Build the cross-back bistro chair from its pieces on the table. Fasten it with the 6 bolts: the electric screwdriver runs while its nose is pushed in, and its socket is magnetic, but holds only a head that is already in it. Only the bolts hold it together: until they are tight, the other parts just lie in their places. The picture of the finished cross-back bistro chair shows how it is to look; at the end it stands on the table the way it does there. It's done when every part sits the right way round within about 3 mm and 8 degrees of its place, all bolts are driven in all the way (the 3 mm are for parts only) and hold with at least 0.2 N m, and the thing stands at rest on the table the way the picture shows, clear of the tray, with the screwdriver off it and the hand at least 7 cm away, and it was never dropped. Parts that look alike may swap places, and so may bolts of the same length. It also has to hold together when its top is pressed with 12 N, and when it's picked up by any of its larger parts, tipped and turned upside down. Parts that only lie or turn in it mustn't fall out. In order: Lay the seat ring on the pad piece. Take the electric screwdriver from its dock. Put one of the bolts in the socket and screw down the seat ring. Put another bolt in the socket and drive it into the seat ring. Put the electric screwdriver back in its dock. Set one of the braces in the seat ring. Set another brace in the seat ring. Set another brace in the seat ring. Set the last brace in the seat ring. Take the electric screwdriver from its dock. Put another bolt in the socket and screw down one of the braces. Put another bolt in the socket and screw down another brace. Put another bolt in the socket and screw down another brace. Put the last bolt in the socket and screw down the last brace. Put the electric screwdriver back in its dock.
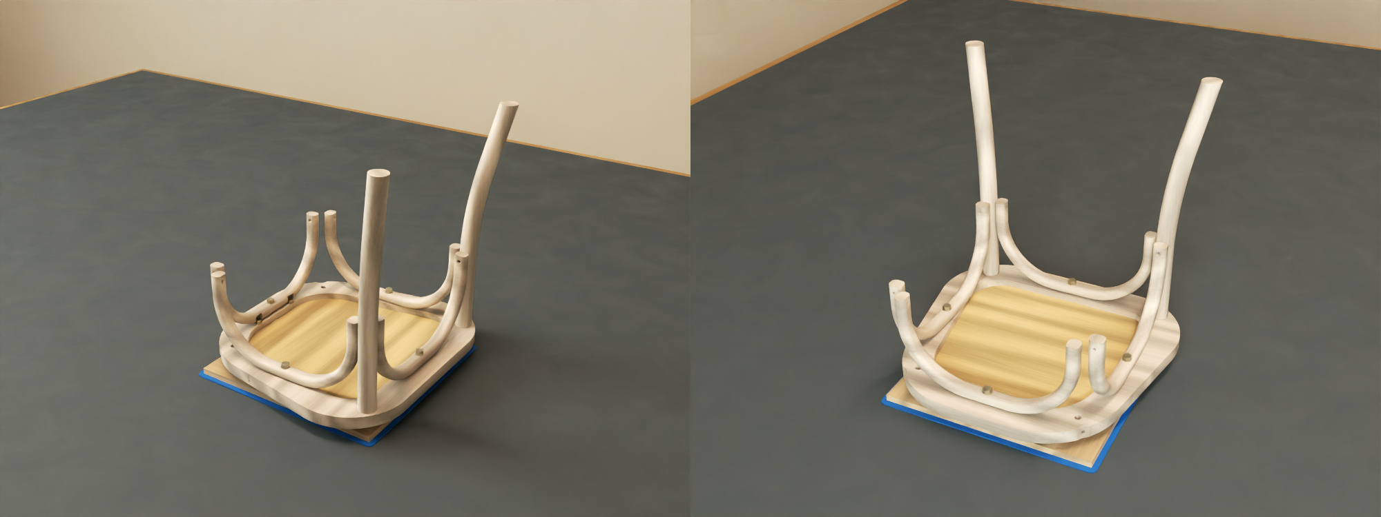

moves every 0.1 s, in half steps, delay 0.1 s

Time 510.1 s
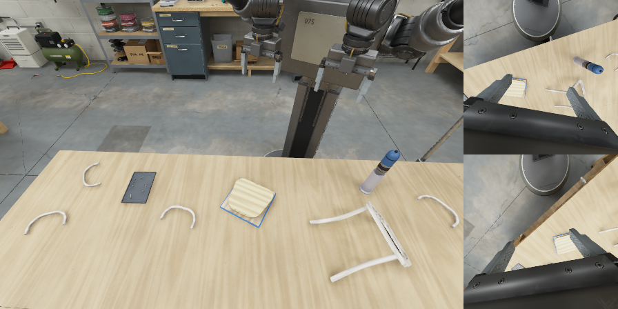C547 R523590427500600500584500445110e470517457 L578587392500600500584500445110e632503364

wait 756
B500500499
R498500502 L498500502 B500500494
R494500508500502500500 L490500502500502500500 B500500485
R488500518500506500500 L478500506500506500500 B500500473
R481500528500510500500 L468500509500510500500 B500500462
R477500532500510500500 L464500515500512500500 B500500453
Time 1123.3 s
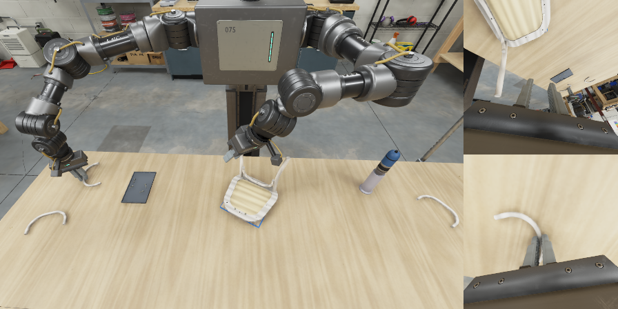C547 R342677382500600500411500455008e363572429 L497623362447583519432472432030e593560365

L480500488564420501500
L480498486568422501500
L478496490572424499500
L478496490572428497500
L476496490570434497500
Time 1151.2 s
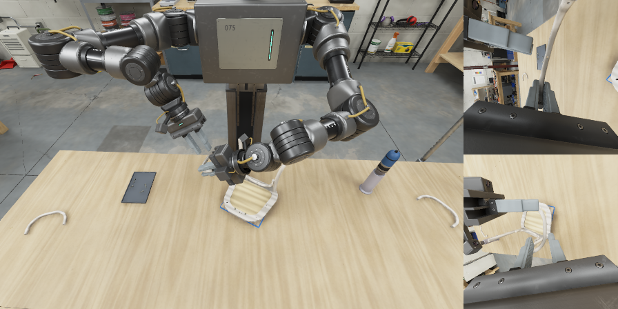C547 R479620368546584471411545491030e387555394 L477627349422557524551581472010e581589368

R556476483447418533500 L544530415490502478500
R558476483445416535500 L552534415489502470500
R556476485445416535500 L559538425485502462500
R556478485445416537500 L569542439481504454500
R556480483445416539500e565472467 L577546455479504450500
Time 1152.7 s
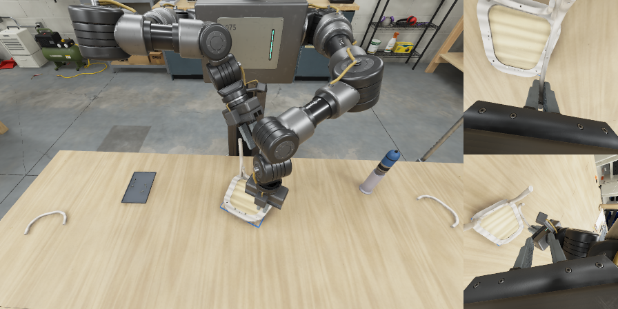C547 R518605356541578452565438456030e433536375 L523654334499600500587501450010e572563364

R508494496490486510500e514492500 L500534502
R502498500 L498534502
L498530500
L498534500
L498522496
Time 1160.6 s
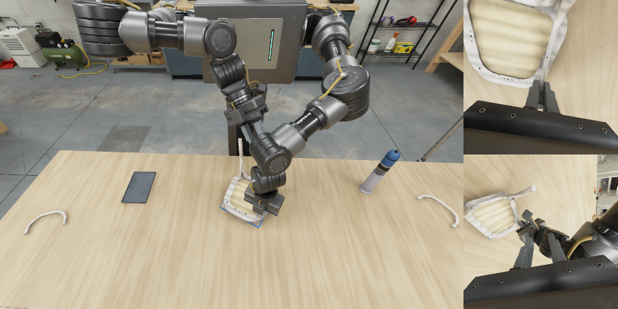C547 R519604356541577451570439463030e434535375 L523665335500600501587500450010e568570365

L500506502
hold
L500504500
L500504500
hold
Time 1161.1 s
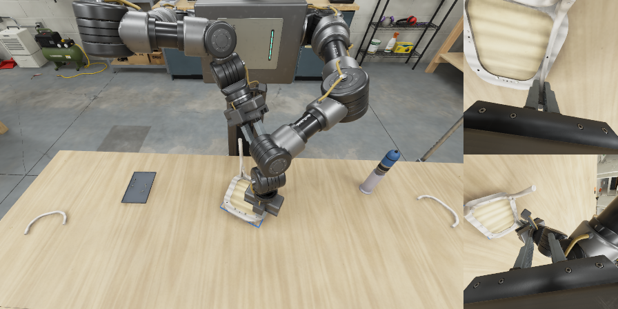C547 R519604356541577451570439463030e434535375 L523667335500600501587501450010e568571365

hold
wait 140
L500502500500500500515
R494504504 L500502500500500500504
R482508508500498500500
R460518519502498498500 L500500500
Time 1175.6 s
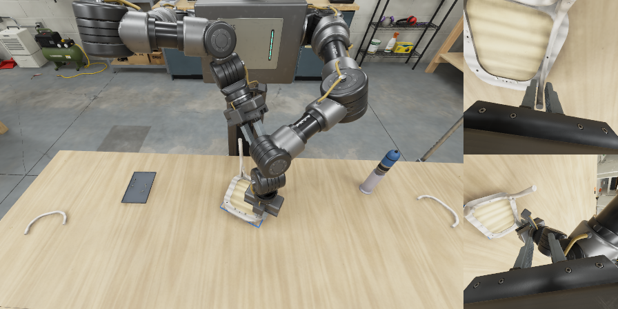C547 R518605356541577451570439463030e433536375 L523667335500600501587501450018e568571365

R435526529504496498500
R417534536504496496500
R409538538504496496500 L498498500500500500509
R405540540504496496500
R403536540504496496500e381546550 L500500500
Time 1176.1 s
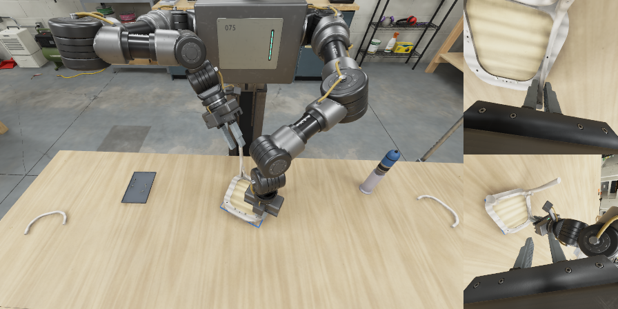C547 R501612363544577455570439463030e416543378 L523667335500600501587501450016e568571365

R401536542504496496500
R405536542504496496500e381544576
R419534536504496498500e407494574 L500498502
R440524525e443428563 L500494500
R452516517502498498500e471396551
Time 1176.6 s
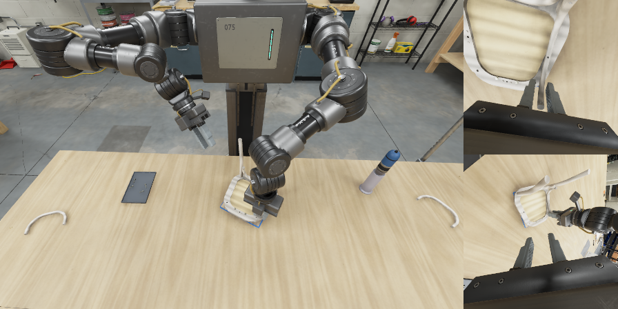C547 R478621373548577458569438464030e386547396 L522667335500600501587500450023e568570365

R454516515e483408546 L504496500
R456512513502498498500e481442540 L502492500
R462514511 L500490502
R470512511502498498500 L498488502
R474512509e457540535 L500488500
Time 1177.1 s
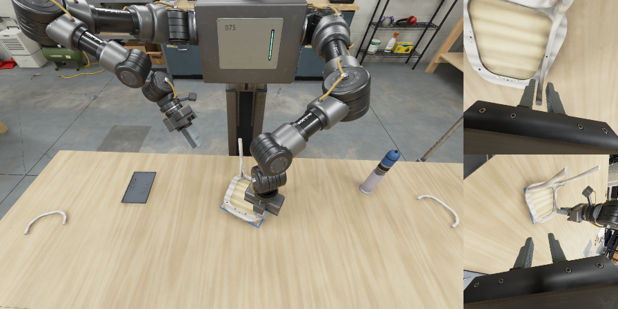C547 R469624376549577460569437464030e380536405 L523665335500600501587501450023e569569365

R482512512502498498500e447574541 L502488500
R480512510502498498500e439612553 L502488500
R474510507e447618555 L500480500
R474506503e465594545 L498468498
R484504502e481562526 L500466498e506480498
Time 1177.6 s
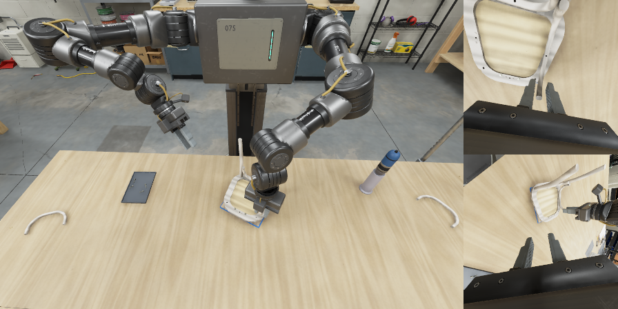C547 R463627378551577461569437464030e368558417 L522661335500600501587501450023e570567364

L502478498
hold
hold
hold
hold
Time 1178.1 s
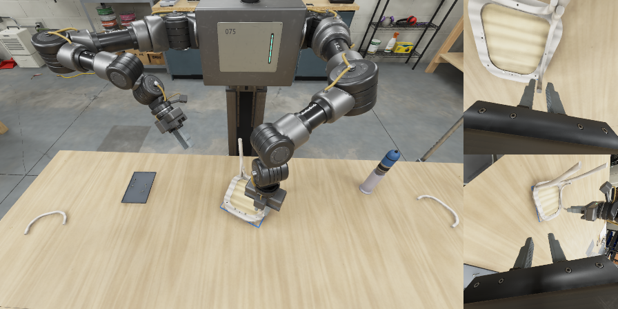C547 R462627378551577461569437464030e367562418 L523658335500600501587501450023e570565364

hold
hold
hold
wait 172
L500498502
L500494502
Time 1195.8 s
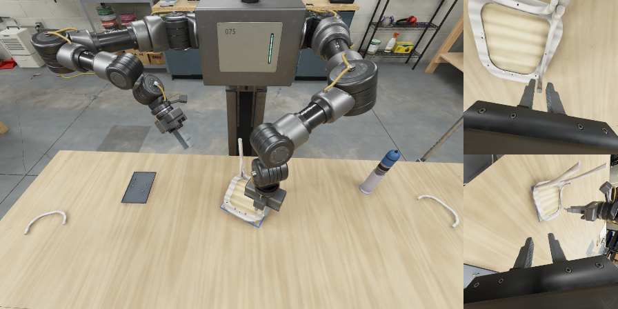C547 R462627378551577461569437464030e367562418 L523658335500600501587501450023e570565364

L500488500
L500480502
L502472502
L508470498e508468500
L522472492500502500505
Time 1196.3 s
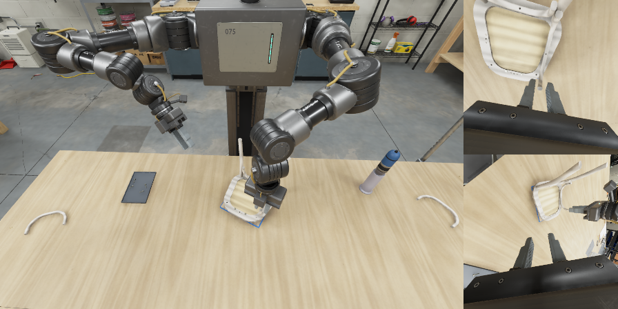C547 R462627378551577461569437464030e367562418 L523654335500600501587501450023e571561364

L546484485500506500500e534472499
L572494477500508500500
L591504470500508500497
L597510466500508500500
L603510464500508500500
